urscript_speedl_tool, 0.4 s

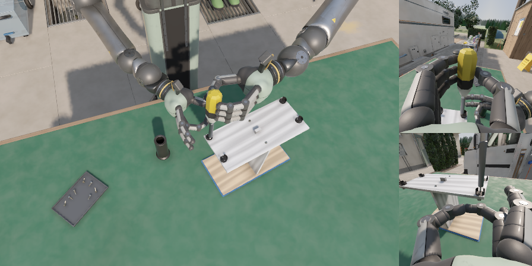R 37 685 412, 76 13 -64, -65 1 -76, 0, tips 0 -8 128, 23 78 145, 0 5 130, -23 77 145. L 48 517 366, -83 0 -56, -56 0 83, 27, tips 0 24 144, 23 -20 146, 0 -20 146, -23 -20 147. Base. Camera 1634, 2 87 49, 100 -2 0

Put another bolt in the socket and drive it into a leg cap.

speedl(in_tool([0.000, 0.000, 0.000, 0.00, 0.00, 0.00]), a=5) # right
rq_move(255) # right
set_thumb([0.000, 0.000, 0.000]) # right
set_index([0.000, 0.000, 0.000]) # right
set_middle([0.000, 0.000, 0.000]) # right
set_ring([0.000, 0.000, 0.000]) # right
speedl(in_tool([-0.008, 0.000, 0.001, 0.00, 0.00, 0.00]), a=5) # left
rq_move(231) # left
set_thumb([0.000, 0.000, 0.000]) # left
set_index([0.000, 0.000, 0.000]) # left
set_middle([0.000, 0.000, 0.000]) # left
set_ring([0.000, 0.000, 0.000]) # left
set_base([0.000, 0.000, 0.000])
